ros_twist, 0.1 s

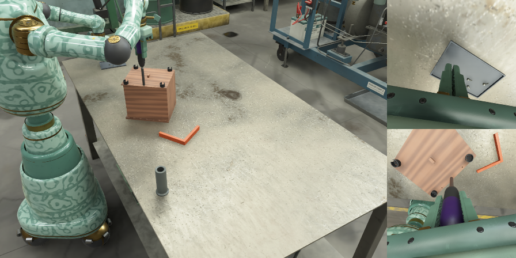R 448 -218 1096, 0 0 -100, 34 -94 -1, 30. L 436 447 804, -1 -8 -100, 98 19 -2, 2. Base. Camera 7 -1523 1711, 37 71 -59, 88 -47 -1

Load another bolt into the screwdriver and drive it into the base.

right_twist: {linear: {x: 0.000, y: 0.008, z: -0.005}, angular: {x: 0.00, y: 0.00, z: 0.00}}
right_gripper: {position: 0.000}
left_twist: {linear: {x: 0.013, y: -0.185, z: 0.088}, angular: {x: -0.72, y: -0.01, z: -0.17}}
left_gripper: {position: 0.005}
cmd_vel: {linear: {x: 0.000, y: 0.000}, angular: {z: 0.00}}
